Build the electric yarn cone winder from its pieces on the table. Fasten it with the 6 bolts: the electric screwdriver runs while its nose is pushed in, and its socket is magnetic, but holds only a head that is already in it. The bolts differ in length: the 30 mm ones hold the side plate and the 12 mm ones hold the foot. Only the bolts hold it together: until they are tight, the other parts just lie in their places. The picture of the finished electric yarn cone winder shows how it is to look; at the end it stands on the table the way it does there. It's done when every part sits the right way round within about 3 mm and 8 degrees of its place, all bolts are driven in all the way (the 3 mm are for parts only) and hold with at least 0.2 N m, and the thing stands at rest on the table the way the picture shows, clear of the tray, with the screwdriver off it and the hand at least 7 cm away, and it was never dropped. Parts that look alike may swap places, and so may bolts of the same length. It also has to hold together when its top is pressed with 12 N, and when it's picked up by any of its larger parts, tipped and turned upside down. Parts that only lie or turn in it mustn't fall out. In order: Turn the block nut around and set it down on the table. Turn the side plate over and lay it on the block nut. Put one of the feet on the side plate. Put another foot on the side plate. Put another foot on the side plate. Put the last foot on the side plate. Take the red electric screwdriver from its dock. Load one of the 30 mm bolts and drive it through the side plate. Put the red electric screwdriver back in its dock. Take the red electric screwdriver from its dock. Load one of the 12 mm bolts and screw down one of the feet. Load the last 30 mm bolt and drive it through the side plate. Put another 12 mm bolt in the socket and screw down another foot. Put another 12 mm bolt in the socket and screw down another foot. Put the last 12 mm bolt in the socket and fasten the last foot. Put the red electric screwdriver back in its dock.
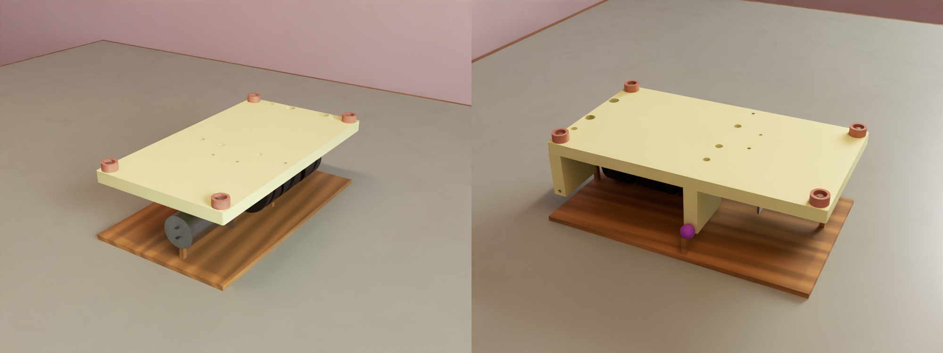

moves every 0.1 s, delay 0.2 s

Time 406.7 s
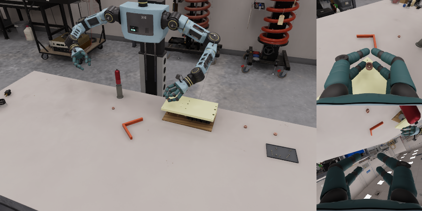C536 R382668590551543426584455531035t518474631i519525631m481525631r481475631e356641707 L513695535419547464459499591002t518511628i519494627m481486630r481515630e586645621

hold
hold
hold
hold
hold
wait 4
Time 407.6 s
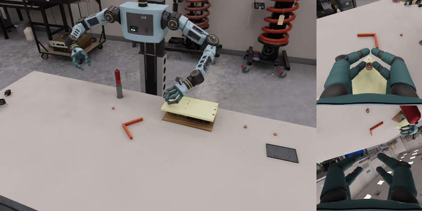C536 R382668590551543426584455531035t518474631i519525631m481525631r481475631e356641707 L513697534419547464459500591002t518511628i519494627m481486630r481515630e585646621

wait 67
L496501499
L490505495
L483508492
L479509491
L482509492
L487510495
L493508498
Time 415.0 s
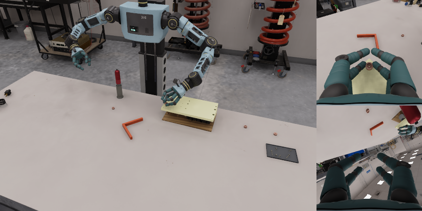C536 R382668590551543426584455531035t518474631i519525631m481525631r481475631e356641707 L508700532419546464459500591002t518511628i519494627m481486630r481515630e581651618

hold
hold
hold
hold
hold
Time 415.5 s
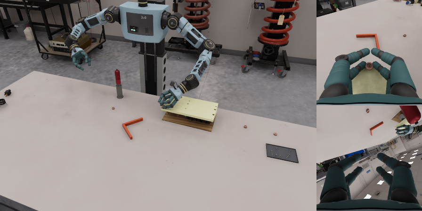C536 R382668590551543426584455531035t518474631i519525631m481525631r481475631e356641707 L505702531419547464459500591002t518511628i519494627m481486630r481515630e579653617

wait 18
L501500500
L501501500
L501502500
hold
L500501501
hold
L500500501t500502501i500497502m500505499r500495499
Lt500507502i500490503m500497500r500502500
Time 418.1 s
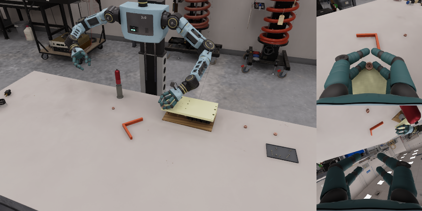C536 R382668590551543426584455531035t518474631i519525631m481525631r481475631e356641707 L505703530419547464459500591002t518511628i519494627m481486630r481515630e579653617

Lt500509502i500486504m500494501r500505501
Lt500507502m500494501r500506501
Lm500495501
Lt500504501i500494501m500495501r500506501
Lr500504500
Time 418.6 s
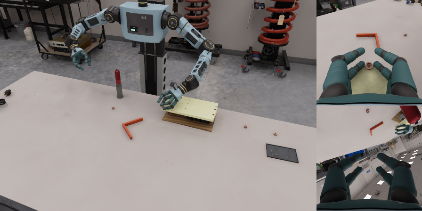C536 R382668590551543426584455531035t518474631i519525631m481525631r481475631e356641707 L505703530419547464459500591023t518520631i519481631m481480631r481520631e579653617

L500497501t500504500i500496500m500496500
L500494501r500502500
L500489501i500498500
L501482501
L501480501i500499500
L500484501
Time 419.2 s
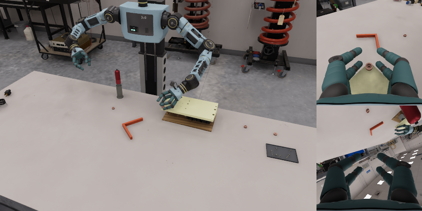C536 R382668590551543426584455531035t518474631i519525631m481525631r481475631e356641707 L505701530419547464459500591032t518525631i519476631m481475631r481524631e580651617

hold
L500496501
hold
hold
hold
